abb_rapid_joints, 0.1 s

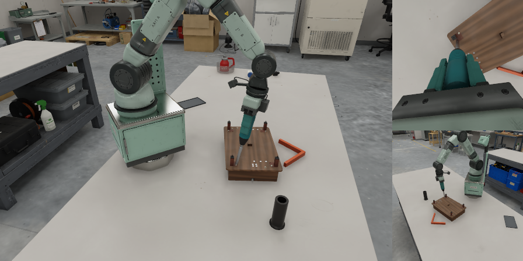R joints -47 31 -1 110 -4 48 13, 302 263 227, -6 -15 -99, -58 81 -9, 36. Camera 920 -245 697, -76 39 -52, 46 89 -2
MoveAbsJ [-47.0,30.8,-1.4,110.0,-3.8,47.7,13.4], vmax, fine, tool0;
g_MoveTo 36.4;

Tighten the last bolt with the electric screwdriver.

MoveAbsJ [-42.7,27.6,2.3,115.2,-4.6,42.2,2.1], vmax, fine, tool0;
g_MoveTo 0.0;
